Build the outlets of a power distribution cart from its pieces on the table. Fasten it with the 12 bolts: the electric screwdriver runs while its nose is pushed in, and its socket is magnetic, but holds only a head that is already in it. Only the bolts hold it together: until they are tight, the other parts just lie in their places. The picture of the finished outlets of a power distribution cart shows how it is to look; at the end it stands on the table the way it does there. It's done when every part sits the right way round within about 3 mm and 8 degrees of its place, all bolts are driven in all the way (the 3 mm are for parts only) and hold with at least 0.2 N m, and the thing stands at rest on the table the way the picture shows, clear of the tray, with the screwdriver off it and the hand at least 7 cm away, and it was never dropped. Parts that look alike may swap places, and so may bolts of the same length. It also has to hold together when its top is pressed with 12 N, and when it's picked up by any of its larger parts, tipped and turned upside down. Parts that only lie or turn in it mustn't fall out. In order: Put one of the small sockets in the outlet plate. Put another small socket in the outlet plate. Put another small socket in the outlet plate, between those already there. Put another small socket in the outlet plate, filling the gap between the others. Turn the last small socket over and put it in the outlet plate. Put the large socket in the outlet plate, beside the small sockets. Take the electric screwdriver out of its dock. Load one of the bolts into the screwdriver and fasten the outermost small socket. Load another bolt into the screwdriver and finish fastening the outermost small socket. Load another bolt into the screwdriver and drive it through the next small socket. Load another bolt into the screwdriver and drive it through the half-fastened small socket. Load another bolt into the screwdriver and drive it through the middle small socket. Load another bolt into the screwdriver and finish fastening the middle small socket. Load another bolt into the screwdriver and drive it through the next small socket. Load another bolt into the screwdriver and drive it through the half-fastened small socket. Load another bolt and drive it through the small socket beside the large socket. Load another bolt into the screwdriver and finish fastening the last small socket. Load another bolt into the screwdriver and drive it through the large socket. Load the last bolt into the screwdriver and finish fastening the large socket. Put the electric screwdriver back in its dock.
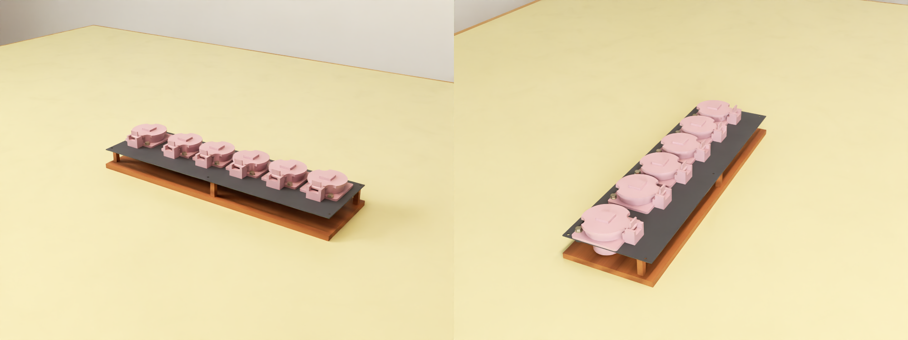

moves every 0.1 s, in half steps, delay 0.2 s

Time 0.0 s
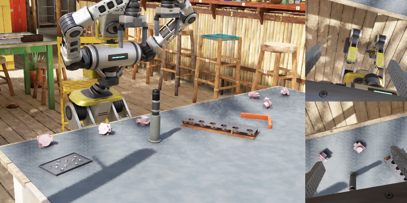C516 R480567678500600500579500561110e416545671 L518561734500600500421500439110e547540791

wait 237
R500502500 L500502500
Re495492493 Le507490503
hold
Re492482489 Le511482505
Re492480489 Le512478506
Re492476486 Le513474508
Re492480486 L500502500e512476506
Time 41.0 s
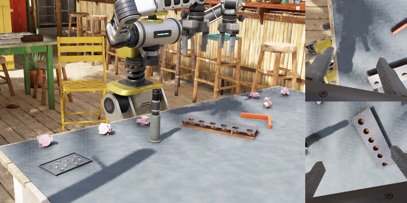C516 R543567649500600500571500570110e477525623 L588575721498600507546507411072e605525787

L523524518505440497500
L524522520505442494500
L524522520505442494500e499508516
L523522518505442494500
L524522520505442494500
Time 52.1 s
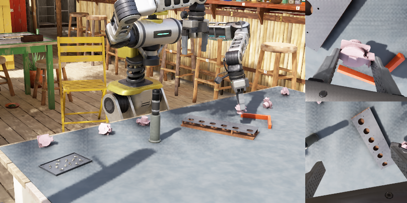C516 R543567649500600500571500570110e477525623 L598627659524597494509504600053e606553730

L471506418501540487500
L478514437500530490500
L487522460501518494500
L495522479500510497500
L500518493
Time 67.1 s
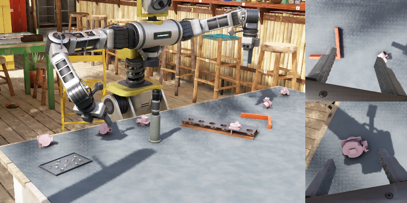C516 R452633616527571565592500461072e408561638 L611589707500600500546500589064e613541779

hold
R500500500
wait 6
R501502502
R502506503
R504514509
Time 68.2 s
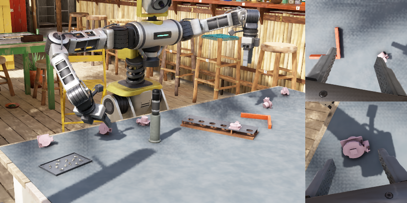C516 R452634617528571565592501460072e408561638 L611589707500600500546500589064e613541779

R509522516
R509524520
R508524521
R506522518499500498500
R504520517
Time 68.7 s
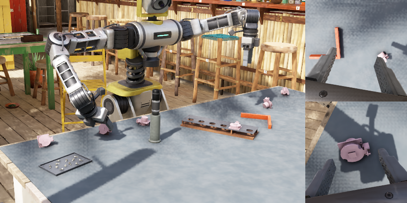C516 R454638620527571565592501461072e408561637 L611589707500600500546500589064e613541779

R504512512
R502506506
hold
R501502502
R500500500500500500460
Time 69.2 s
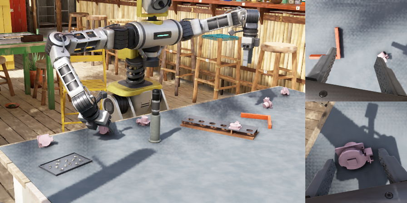C516 R455642624528571565592500461072e408561637 L611589707500600500545500589064e613541779

R500500500500500500460
R500500500500500500460
R500500500500500500490
R500500500500500500490
R500500500500500500490
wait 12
R500496500
R500488500
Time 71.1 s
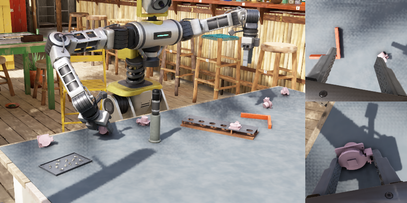C516 R455643624528571565592500461053e408561637 L611589707500600500545500589064e613541779

R503474505499498498500
R510462510498498497500
R525456524490494493500
R539456538484488487500e466504542
R553460553477482482500 Le500494500
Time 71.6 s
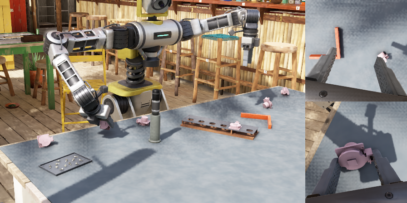C516 R457636625528572563592497462053e406560640 L611589707500600500545500589064e613541779

R563464561473478480500e473506539
R573472561468474479500
R581480555468472479500
R590486547466470480500
R596494542463470479500
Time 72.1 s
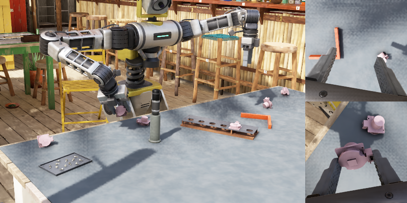C516 R474627640530582549596475485053e399561650 L611589707500600500545500589064e612541779

R597496539463468482500
R597498537462466485500
R599502533461464486500e593486414
R601504529462464488500e618480411
R603504525463464489500e642480416 Le500498500
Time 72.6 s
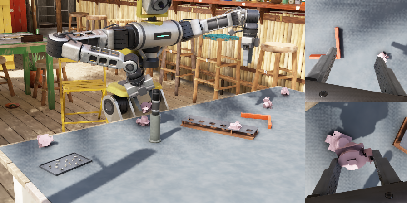C516 R500626651531591528589462525053e410561636 L611589707500600500546500589064e612541779

R604504519463464492500
R604500512460464496500
R606496511462464498500
R604500502463466499500
R603500490466468500500
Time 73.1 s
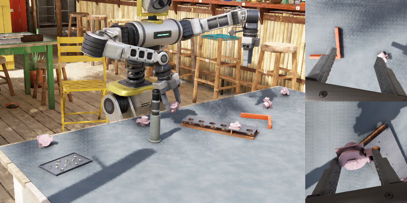C516 R528626656531595505571473566053e447556616 L611589707500600500545500589064e613540779

R596506483470470502500e612482516
R584512484473474504500
R560520487480480502500
R534526493488488501500
R514524495
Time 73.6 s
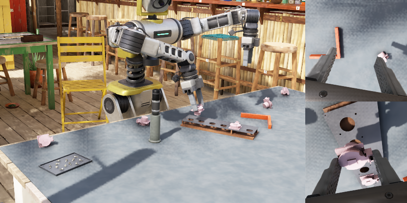C516 R553627653530594487549497587053e482552617 L611589707500600500546500589064e613540779

R503516498498500501500
hold
R498502501500500500500
hold
hold
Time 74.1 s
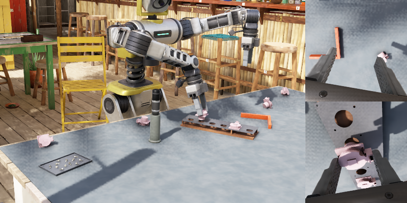C516 R556632652530594484546500589053e487554619 L611589707500600500546500589064e613540779

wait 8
R500500500499500498500
R500502500495500493500
R498504501494500487500
R498506501492498486500
R497506500491498484500
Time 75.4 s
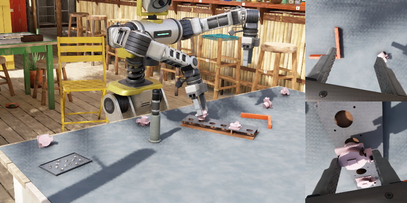C516 R556632652532593483546501589053e487555619 L611589707500600500545500589064e613540779

R498506501492500481500
R497506502495500486500
R498506501497500492500
R500506500
R498506501
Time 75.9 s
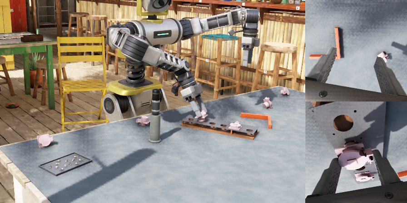C516 R556634653545586477546500589053e484559618 L611589707500600500545500589064e613540779

R498504501500500503500
hold
R500502500502500503500
R500502500503500505500
R499502498504500509500
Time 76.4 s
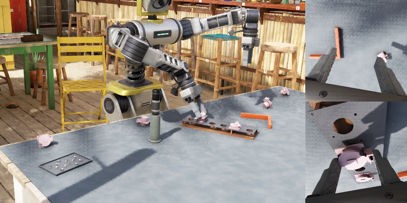C516 R555635653545586476546501589053e485560618 L611589707500600500545500589064e613540779

R499504498504500512500
R500504497504500512500
R500504497506500513500
R502506499506500513500
R502508499505500511500
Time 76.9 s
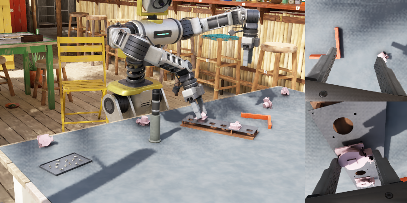C516 R556635653538590480545501589053e486558618 L611589707500600500545500589064e613540779

R500510500503500508500
R500508500
R500510500501500502500
R500512500
R500512500
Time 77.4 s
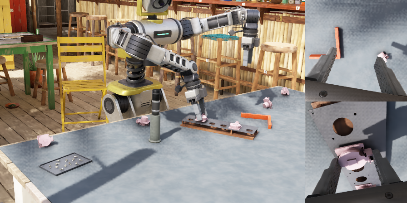C516 R556637653531594484545500589053e488558619 L611589707500600500546500589064e613540779

R500510500
R500508500
R500510500
R500500500
hold
hold
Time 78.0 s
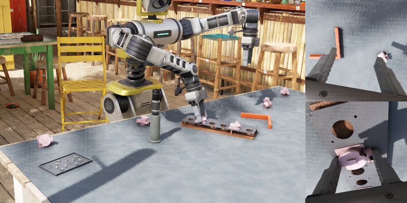C516 R556639653531594484545500589053e488559619 L611589707500600500546500589064e613540779

hold
hold
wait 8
R500500500500500500514
R498500501500500500511
hold
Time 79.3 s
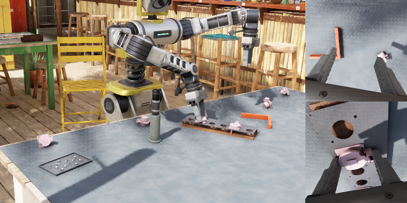C516 R556639653531594484545500589056e488559619 L611589707500600500545500589064e613540779

hold
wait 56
R500498500 L503502500500498500500
R499494498 L507504503500496503500
R497484500 L515512511497490507471
R494468499 L528522519495480511500
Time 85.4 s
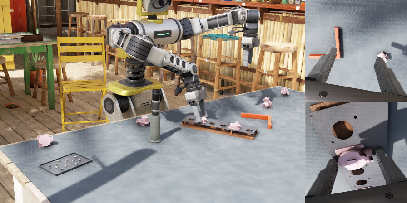C516 R556639653531594484545500589064e488559619 L612589707500600500545500589064e613540779

R488452494500500503500 L543532526495472513500
R477440482502500506500 L555542532494464519500
R465434468504500509500 L564548538493458522500
R454432456506500513500 L568552540496456522500
R447432449508500514500 L568552540499458526500
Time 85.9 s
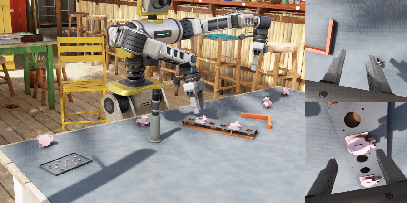C516 R552627650528595485545501589064e484553618 L622598713486599494521509597035e612545786

R443432445509500516500 L568550537500458527500
R441432444507500517500 L568550537501458526500
R439432445507500517500 L567548539503460525500
R439432445507500517500 L560546536505462524500
R441432441507500517500e445480509 L550546528505468521500
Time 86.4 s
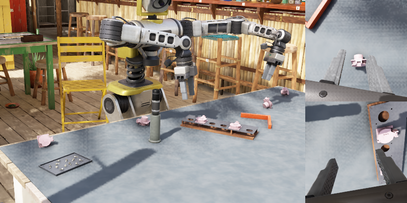C516 R537608636515598492545500589064e464543616 L641611724467593484479509597035e613553788

R445436446506500515500 L533546518504476517500e508520460
R450446454506502515500e467488506 L515540511503486510500
R463458465505502511500 L503528505501492504500e502510489
R477476477503500508500e488502504 L497518500
R489484488 L497506495e502496499
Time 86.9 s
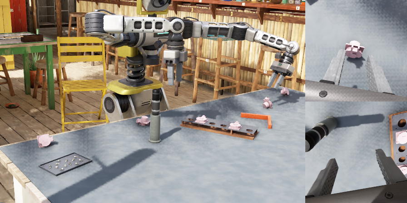C516 R522592623502600499546500589064e450538618 L650623730456587479456500590035e615559779

R497496495e501504502
Le500494497
R500502500501500502500e503506500
Le502494496
Re500506500
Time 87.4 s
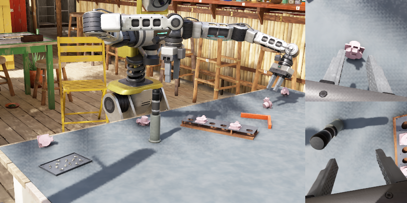C516 R520589621500600499545500589064e448537618 L650624729456587478456500590035e615560779

R500498500 L500498500500500500500e502494496
Re498508501
Le500496497
Re500504500
Le502494496
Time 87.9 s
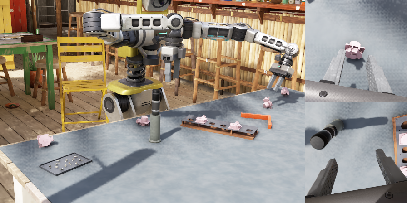C516 R520589621500600500545500589064e448537618 L650625729456587479456500590035e615560779

Re501508502 L500502500
Le500494497
Re500506500
Le500494497
Re500508500
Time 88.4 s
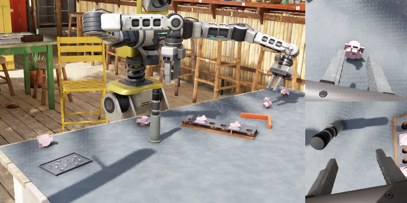C516 R520588621500600500545500589064e448537618 L650624729456587479456500590035e615560779

Le500494497
Re500506503
Le500494497
Re501508502
Le500494497
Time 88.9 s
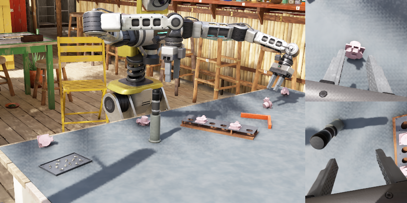C516 R520589621500600500545500589064e448537618 L650625729456587479456500590035e615560779

Re500508503
Le500494497
Re501508502
Le500492497
hold
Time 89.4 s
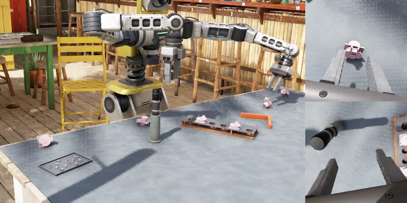C516 R520589621500600500545500589064e448537618 L650624729456587479456500590035e614560779

hold
hold
hold
L500500500
L497504500
L495510496
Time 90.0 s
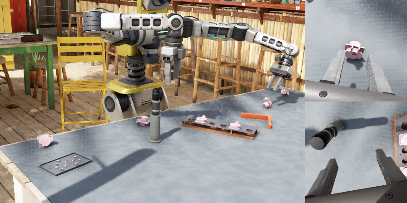C516 R520589621500600500545500589064e448536618 L650624729456587479456500590035e615559779

L492520496
L488526494499500498500
L487530492
L487530492
L487526492
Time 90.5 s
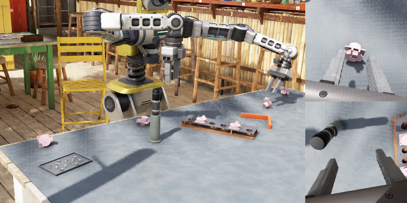C516 R520589621500600500545500589064e448536618 L648628728457587478456500590035e614561779

L489520495
L492514499
L496508498
hold
L500502500
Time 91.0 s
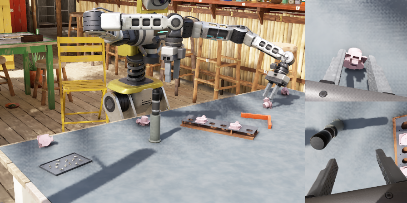C516 R520589621500600500545500589064e448536618 L645635727457588478456500590035e614563780

L500500500500500500465
hold
hold
hold
hold
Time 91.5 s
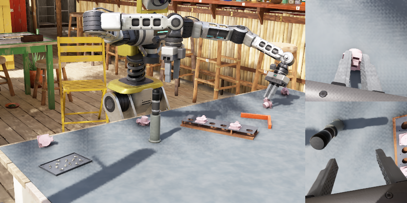C516 R520589621500600500545500589064e448536618 L645635727457588478455500590016e614563780

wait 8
L498496501
L498488501
L496476498497502500500
L490468490493508497500
L483468476488518494500
L475474461481528491500
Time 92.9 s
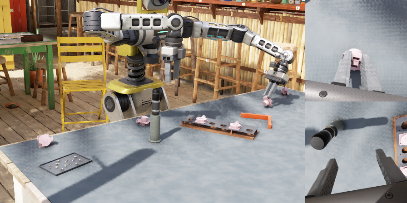C516 R520589621500600500545500589064e448536618 L644632726457587478457502590016e614562781

L464484449476536487500
L454492442472542485500
L449498438470546482500
L450500437469548480500
L450500437469548480500
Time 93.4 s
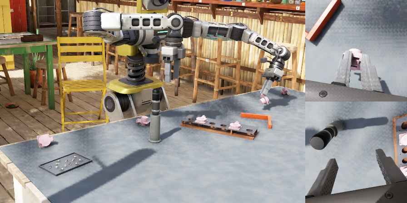C516 R520589621500600500545500589064e448536618 L634627714459587473488524596016e614560783

L449502438471546479500
L449502438472546478500e503500483
L450498440472546478500
L452498439472546478500
L450500437472546478500
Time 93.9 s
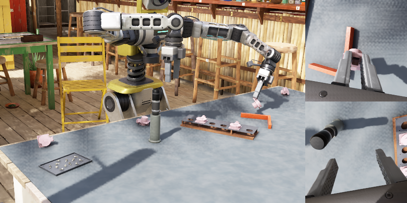C516 R520589621500600500545500589064e448536618 L620627697462586467536547580016e614562781

L451498434473546475500
L450498437473546475500
L449498438473546475500
L452498439473544472500
L452498439473544472500
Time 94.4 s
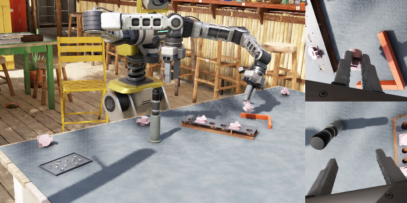C516 R520589621500600500545500589064e448536618 L607627680465585460575551542016e615564772

L452498439475544471500
L449498438475544471500e499502450
L448498437476544470500
L449498435476544470500
L452498436476544470500
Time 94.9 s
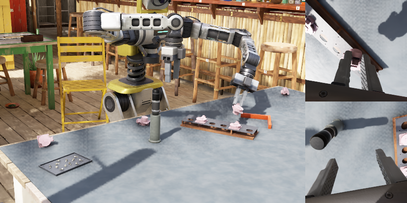C516 R520589621500600500545500589064e448536618 L593626663469583454595532495016e614566761

L456504445479538473500
L462512456484532477500
L474520470488522484500
L487524482493512490500
L495522493
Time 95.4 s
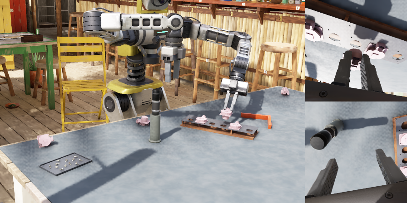C516 R520589621500600500545500589064e448537618 L581628649472581449590504457016e611568747

L499514498
hold
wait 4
L500500500
L500500500499500498500
hold
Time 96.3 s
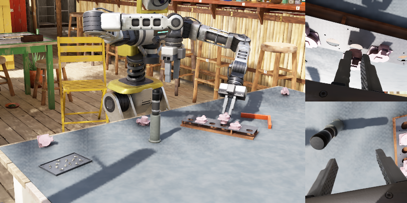C516 R520589621500600500545500589064e448537618 L580632647472581448589501454016e610571744

hold
hold
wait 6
L498502501497500495500
L498506501494500487500
L496506501493500483500
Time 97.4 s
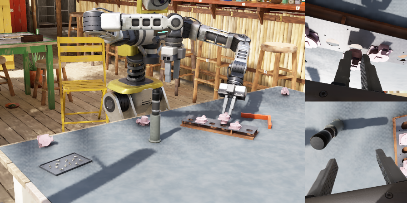C516 R520589621500600500545500589064e448537618 L580632647473581448589500454016e610571744

L496506501492500481500
L496506501490502483500e500494500
L498508501494502487500
L499506498
L497508500
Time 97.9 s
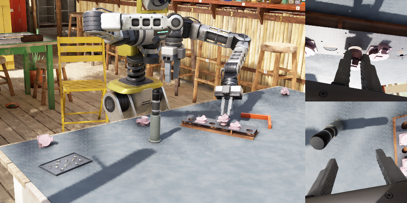C516 R520589621500600500545500589064e448536618 L579633647485580442588484455016e610570745

hold
L498502501
L498502501501500502500
L498502501501500504500
L498502501503500508500
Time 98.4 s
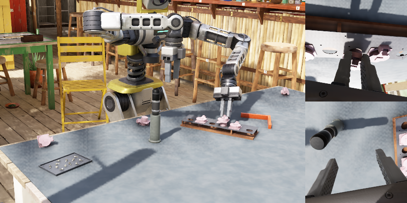C516 R520589621500600500545500589064e448536618 L579635647486580441587481454016e610570745

L498502501504500509500
L498504501507500510500
L500506500506500513500
L500506500508502514500
L500506500506502513500
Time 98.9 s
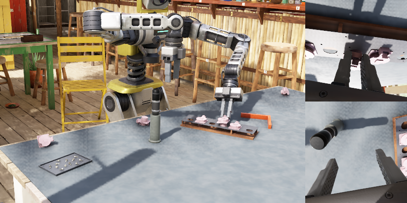C516 R520589621500600500545500589064e448536618 L579635647481580443588488455016e610570744

L500508500504500509500
L500510500503500505500
L498510501502500503500
L498510501
L498512501
